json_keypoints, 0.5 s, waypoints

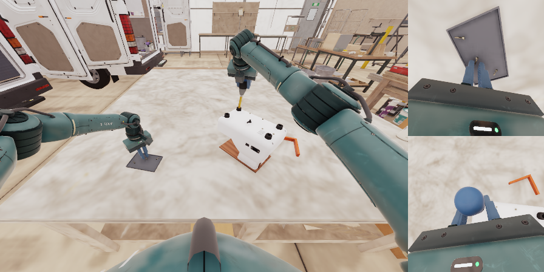R 733 -178 319, 54 -30 -79, -49 -87 -1, 36. L 572 299 25, 0 0 -100, -71 70 0, 11. Base. Head 0 40. Camera 113 0 536, 77 0 -64, 0 -100 0
{"right": {"points": [668.3, -142.5, 413.4, 746.9, -153.9, 319.2, 719.6, -202.6, 318.8]}, "left": {"points": [572.7, 299.1, 144.7, 561.3, 309.5, 24.7, 583.1, 288.1, 24.6]}, "base": [0.0, 0.0, 0.000], "head": [0.001, 0.698]}

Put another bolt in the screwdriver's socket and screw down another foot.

{"right": {"points": [670.2, -143.5, 407.3, 745.5, -159.0, 312.4, 723.3, -199.3, 312.5]}, "left": {"points": [573.8, 299.5, 133.3, 563.1, 310.7, 13.3, 584.5, 287.8, 13.3]}, "base": [0.0, 0.3, 0.000]}
